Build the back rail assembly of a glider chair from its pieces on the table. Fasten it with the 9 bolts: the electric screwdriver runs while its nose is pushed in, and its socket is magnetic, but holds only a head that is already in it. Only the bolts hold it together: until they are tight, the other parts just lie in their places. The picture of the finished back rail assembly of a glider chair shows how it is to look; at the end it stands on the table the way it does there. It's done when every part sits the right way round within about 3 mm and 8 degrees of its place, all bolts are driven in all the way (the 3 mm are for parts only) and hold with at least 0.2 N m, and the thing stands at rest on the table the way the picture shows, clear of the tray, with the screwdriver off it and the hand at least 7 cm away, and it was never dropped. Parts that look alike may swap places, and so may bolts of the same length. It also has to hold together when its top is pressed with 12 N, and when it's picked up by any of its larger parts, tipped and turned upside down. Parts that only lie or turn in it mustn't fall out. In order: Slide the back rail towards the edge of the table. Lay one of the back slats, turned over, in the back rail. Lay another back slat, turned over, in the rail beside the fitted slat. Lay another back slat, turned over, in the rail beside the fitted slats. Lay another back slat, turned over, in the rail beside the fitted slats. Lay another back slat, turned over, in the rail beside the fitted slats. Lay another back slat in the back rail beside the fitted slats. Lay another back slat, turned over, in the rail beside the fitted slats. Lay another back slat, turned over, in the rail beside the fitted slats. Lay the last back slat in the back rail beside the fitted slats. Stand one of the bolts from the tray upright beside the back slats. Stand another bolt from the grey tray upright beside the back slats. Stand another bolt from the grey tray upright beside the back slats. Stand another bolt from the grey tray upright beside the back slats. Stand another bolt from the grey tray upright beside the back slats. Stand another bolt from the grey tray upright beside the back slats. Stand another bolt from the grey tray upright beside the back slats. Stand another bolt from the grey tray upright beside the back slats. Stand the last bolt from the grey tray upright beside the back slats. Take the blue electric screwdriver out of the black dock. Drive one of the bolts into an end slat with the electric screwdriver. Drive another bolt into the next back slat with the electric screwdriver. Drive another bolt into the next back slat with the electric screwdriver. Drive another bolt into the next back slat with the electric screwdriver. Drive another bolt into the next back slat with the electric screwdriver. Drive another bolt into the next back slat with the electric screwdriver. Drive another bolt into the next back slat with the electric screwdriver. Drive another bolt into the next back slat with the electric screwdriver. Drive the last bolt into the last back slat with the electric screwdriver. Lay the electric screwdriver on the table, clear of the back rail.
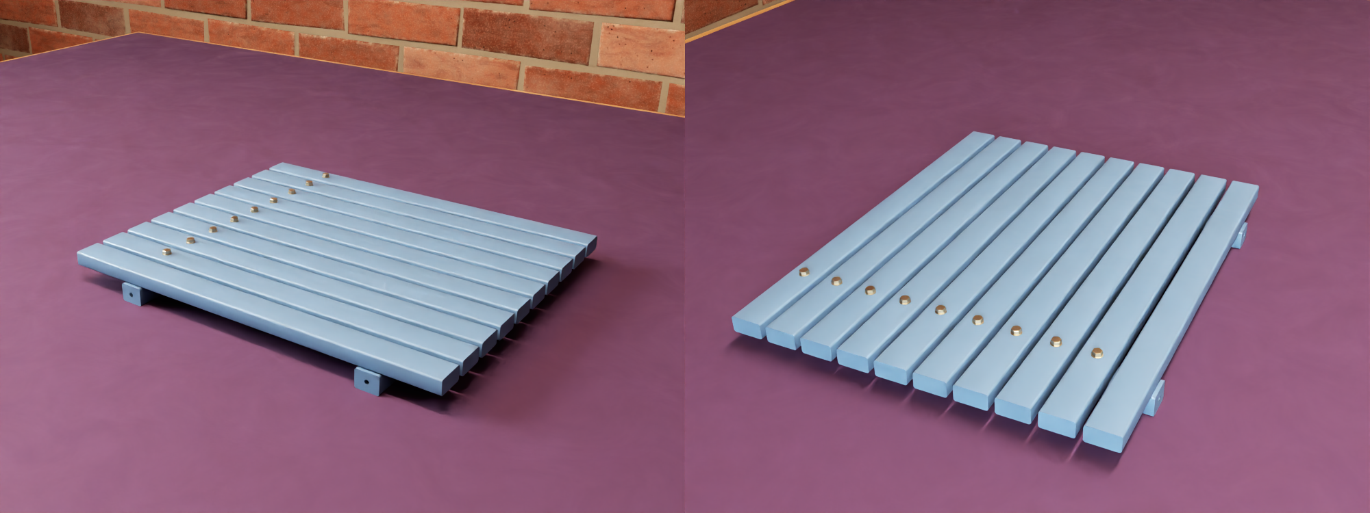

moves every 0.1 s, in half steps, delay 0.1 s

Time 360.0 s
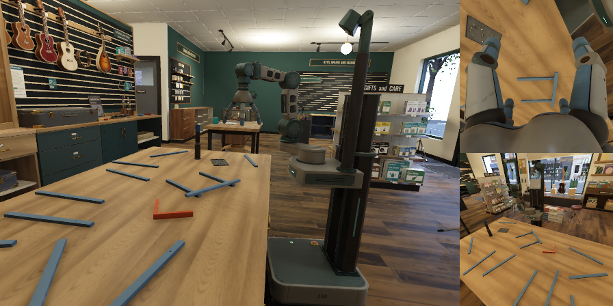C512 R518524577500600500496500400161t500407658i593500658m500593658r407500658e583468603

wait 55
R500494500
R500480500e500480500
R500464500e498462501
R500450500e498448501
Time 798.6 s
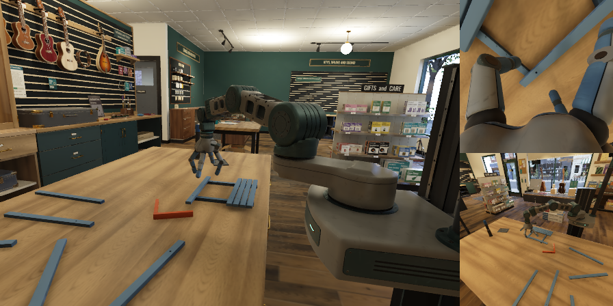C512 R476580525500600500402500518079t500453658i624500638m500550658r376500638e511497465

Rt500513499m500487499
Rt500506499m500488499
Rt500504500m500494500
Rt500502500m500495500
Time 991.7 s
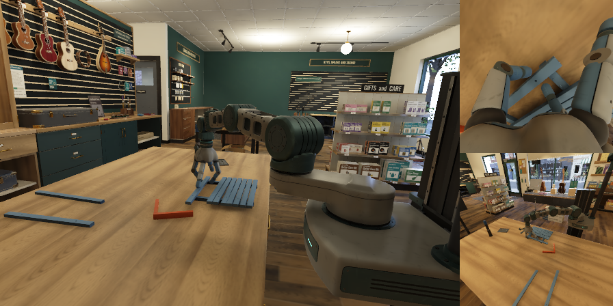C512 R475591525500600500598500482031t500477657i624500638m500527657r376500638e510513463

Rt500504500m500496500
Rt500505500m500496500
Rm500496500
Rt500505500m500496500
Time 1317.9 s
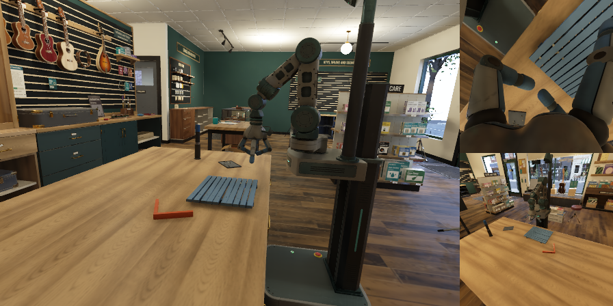C512 R531565535500600501402499518014t500484627i624500638m500516627r376500638e576448512

R483514577500494500500e453512537
R477516594500494500500
R478518601500494500500e445518560
R477518605500494500500
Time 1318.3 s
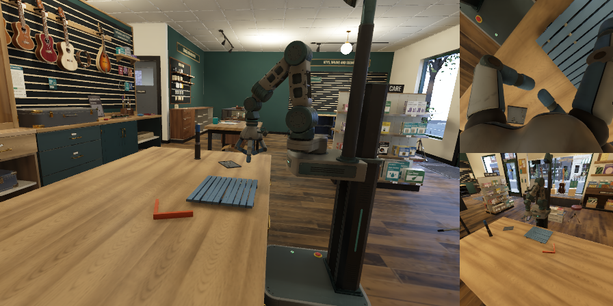C512 R527568551500600500401500514014t500484627i624500638m500516627r376500638e565451523

R478518603500494500500
R476518602e450520571
R475520604503496501500
R477520605503494501500
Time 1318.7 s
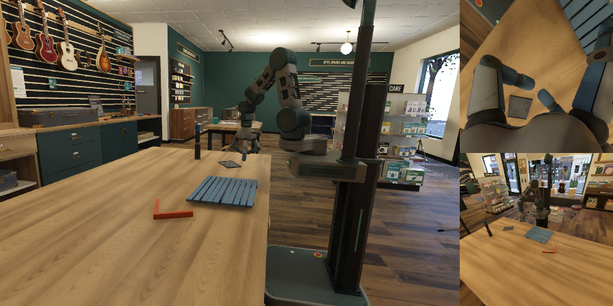C512 R522572573500600500401500510014t500484627i624500638m500516627r376500638e554455539

R478520607502494499500e462530575
R475522606500494500500
R475520604501494502500
R475520604501494502500
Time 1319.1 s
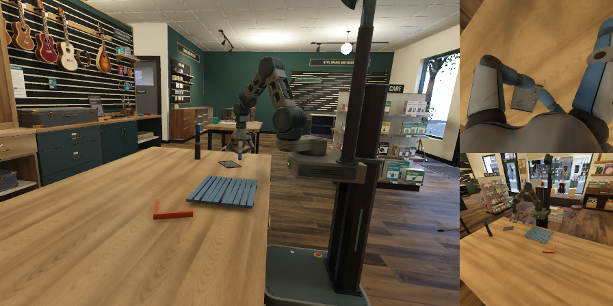C512 R516577599500600500400500504014t500484627i624500638m500516627r376500638e546462557

R474522602503494501500e470540572
R474522598503494501500
R477526590503494501500
R479532585
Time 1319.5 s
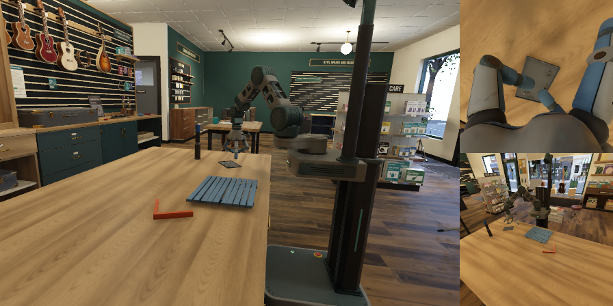C512 R512581617501600500400501500014t500484627i624500638m500516627r376500638e539471573

R483532572501496502500
R490532552
R493530535
R494522522503498501500
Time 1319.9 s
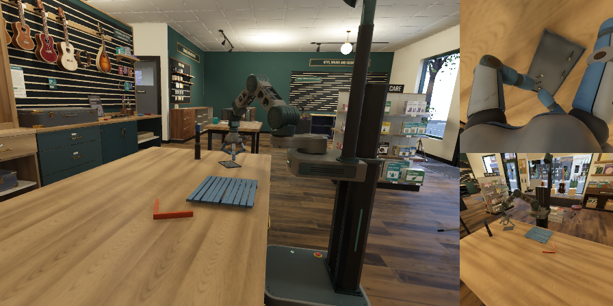C512 R509588631500600499400500498014t500484627i624500638m500516627r376500638e536478584

R496512510
R500506504
hold
R500500500
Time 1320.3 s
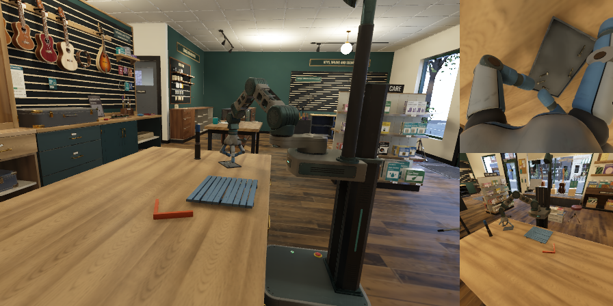C512 R508591634500600500400500497014t500484627i624500638m500516627r376500638e535480585

hold
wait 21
R498504496
R495510493
R493516488500498500500
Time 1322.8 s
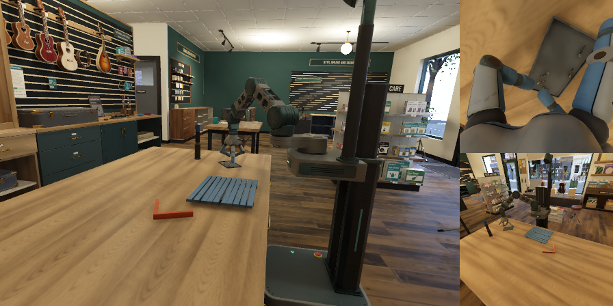C512 R508591633500600500400500497014t500484627i624500638m500516627r376500638e535480585

R491522484
R492524486500498500500
R494524492500498500500
R497524497
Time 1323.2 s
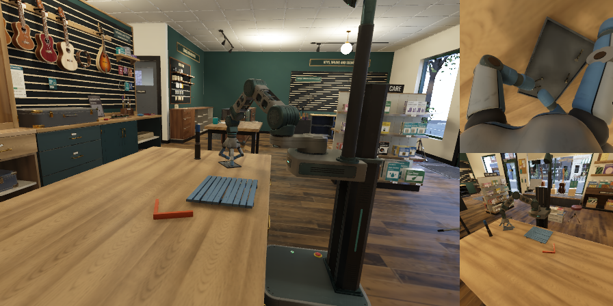C512 R506596630500600500400500496014t500484627i624500638m500516627r376500638e533482585

R497524499
R500522500
R501520502
R500522500
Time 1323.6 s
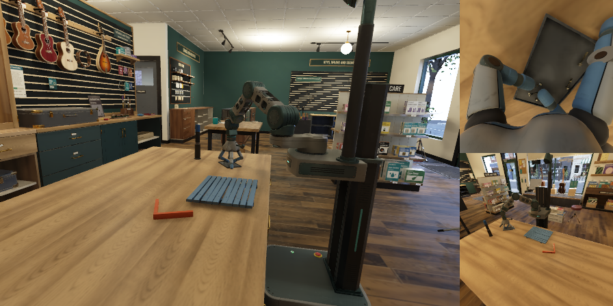C512 R506600631500600501400500495014t500484627i626500636m500516627r375500637e532484587

R501524497i498500502
hold
Rr503500503
Rr504500504
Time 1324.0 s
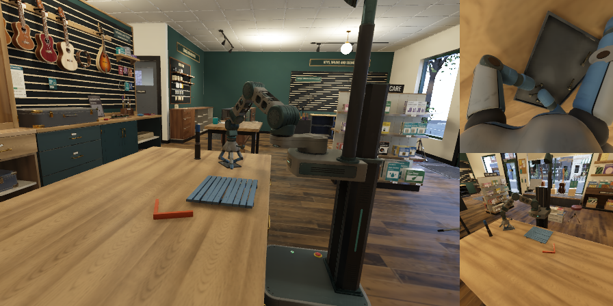C512 R506600631499600501400499495014t500484627i629500633m500516627r373500635e532485587

Ri495500505
Rr505500505
Ri494500506
Rt500505500m500495500r504500504
Ri495500505r503500503
Rt500505500m500495500
Rt500505500m500495500
Rt500505500m500495500
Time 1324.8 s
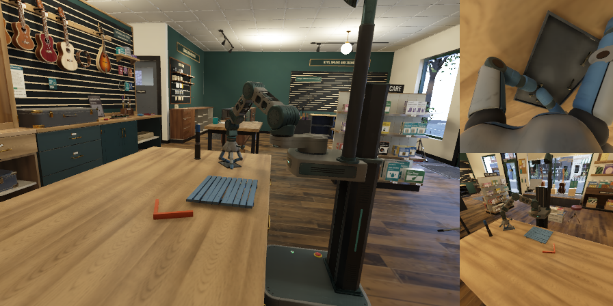C512 R506600631499600501400500495002t500490627i629500633m500511627r373500635e532485587

Rt500505500m500495500
Rt500501499m500498499
Rt500502498i493500507m500497497r506500506
Rr507500507
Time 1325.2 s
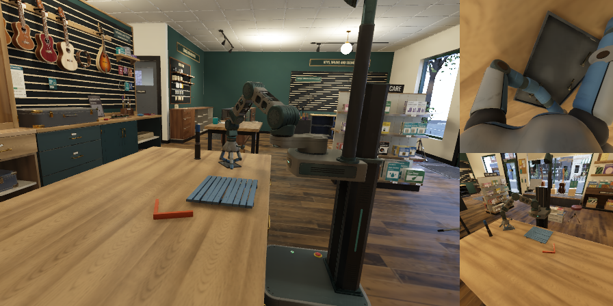C512 R506600631499600501400500495000t500493627i629500633m500507627r373500635e532485587

Rm500497497
Ri494500506r507500507
hold
hold
Rr507500507
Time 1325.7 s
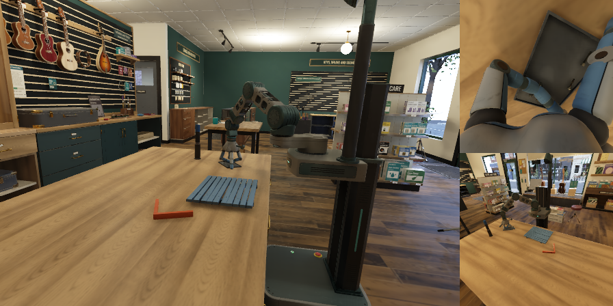C512 R506600631499600501400499495000t500494627i629500633m500507627r374500636e532485587

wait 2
Rm500497498
R500516496m500498498
R500510496m500498499
R500500496t500501500
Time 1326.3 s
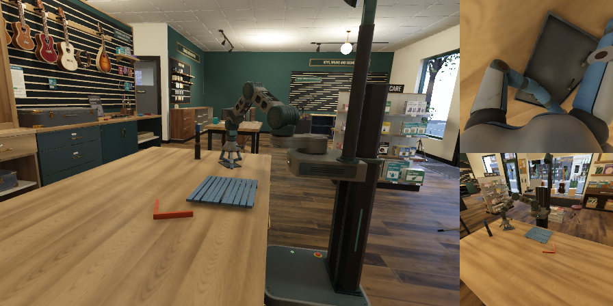C512 R506600631500600501400500495000t500494627i629500633m500507627r374500636e532485587

R500490496m500499499r507500507
R501476493i494500506r507500507
R502462488i494500506r506500505
R502450475498502501500i493500506
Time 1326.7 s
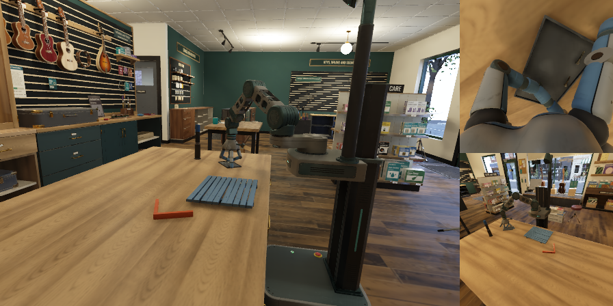C512 R506595630500600501400500495000t500494627i622500640m500507627r381500643e533481584

R503446455i496500504m500499499
R505448435497504499500r502500502
R507456419496506500500i499500501r503500502
R507470408496506500500i500500499r502500501
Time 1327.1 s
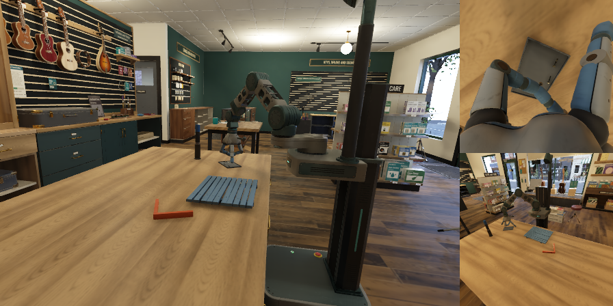C512 R507584617499600499400499498000t500494627i618500643m500507627r384500645e537471573

R506484402496506500500r500500499e517474432
R506492396496506500500r499500500
R506498396496506500500
R505500398496506500500i501500499
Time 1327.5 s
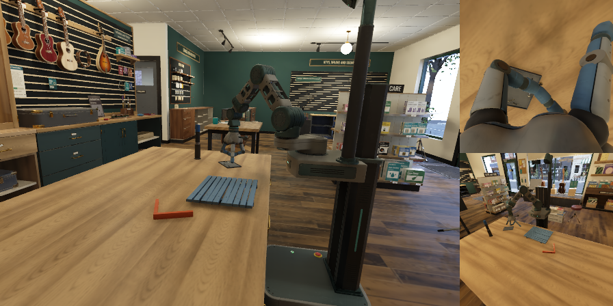C512 R508582595499600497400499503000t500494627i618500643m500507627r384500645e541465558

R505504398495506498500r499500499
R506502396493506499500r497500497
R503500394494506501500
R503498394496506500500
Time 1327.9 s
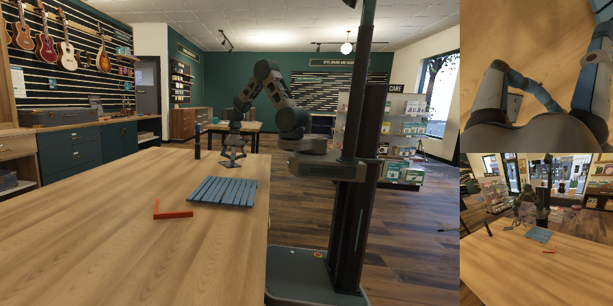C512 R509582572499600494400499508000t500494627i619500643m500507627r382500643e543461546

R501498395496506500500
R503500394496506500500
R503502394496506500500
R505502394496504500500
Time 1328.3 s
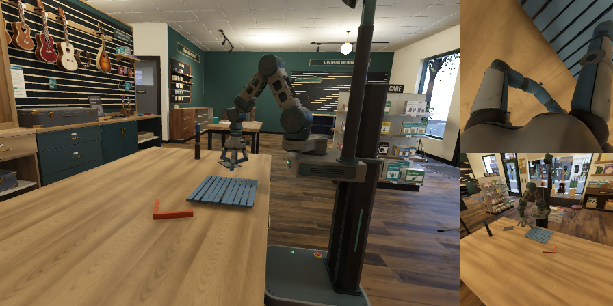C512 R509582550498600491401500513000t500494627i619500643m500507627r381500643e547459534

R504504396496504500500
R505512400496506500500
R505522409496506502500e502510458
R506528426496504502500
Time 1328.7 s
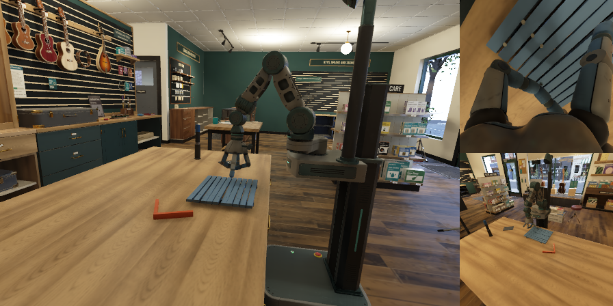C512 R511585526498599489401500517000t500494627i619500643m500507627r381500643e548459523

R506528447
R503524471497502499500
R501516487
hold
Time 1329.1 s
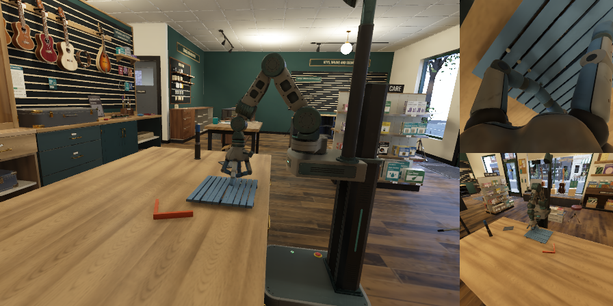C512 R511590520498599488402500518000t500494627i619500643m500507627r381500643e545462521

hold
R500500500
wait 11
R498508501
R496516502501500502500
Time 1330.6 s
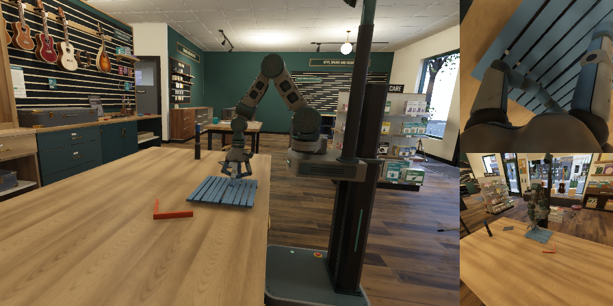C512 R511590520498599488402500518000t500494627i619500643m500507627r381500643e545462521

R496518502
R498514501
R498510501
R500506500
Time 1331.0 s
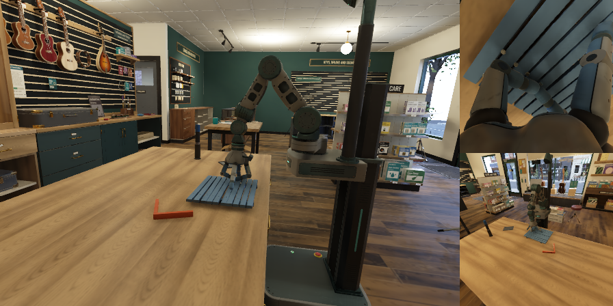C512 R510593520497599488402499518000t500494627i619500643m500507627r381500643e542464522

R500504500
hold
hold
hold
